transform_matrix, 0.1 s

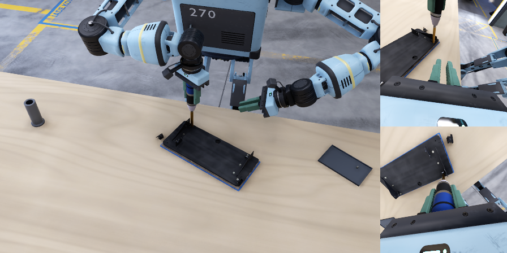R 379 -27 157, -1 2 -100, -56 -83 -1, 35. L 330 144 106, 0 -88 -48, -100 0 0, 14. Base. Camera 1260 165 959, -67 -15 -72, -22 97 1
right matrix: 0.828 -0.560 -0.008 0.379 -0.560 -0.828 0.019 -0.027 -0.017 -0.011 -1.000 0.157; gripper: 0.035
left matrix: -0.001 -1.000 -0.004 0.330 -0.480 0.004 -0.877 0.144 0.877 0.001 -0.480 0.106; gripper: 0.014
base: 0.000 0.000 0.000

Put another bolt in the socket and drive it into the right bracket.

right matrix: 0.828 -0.561 -0.012 0.379 -0.561 -0.828 0.013 -0.028 -0.017 -0.004 -1.000 0.155; gripper: 0.025
left matrix: 0.000 -1.000 -0.005 0.330 -0.478 0.004 -0.878 0.144 0.878 0.002 -0.478 0.106
